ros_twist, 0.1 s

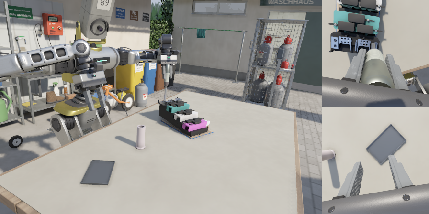R 385 -301 256, 33 0 -94, 0 -100 0, 45. L 360 273 285, 16 -9 -98, -48 -88 0, 34. Base. Camera 963 -850 526, -46 83 -32, 86 51 7

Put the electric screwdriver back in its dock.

right_twist: {linear: {x: 0.000, y: 0.000, z: 0.000}, angular: {x: 0.00, y: 0.00, z: 0.00}}
right_gripper: {position: 0.046}
left_twist: {linear: {x: 0.016, y: -0.109, z: 0.036}, angular: {x: 0.02, y: -0.04, z: -0.14}}
left_gripper: {position: 0.024}
cmd_vel: {linear: {x: 0.000, y: 0.000}, angular: {z: 0.00}}
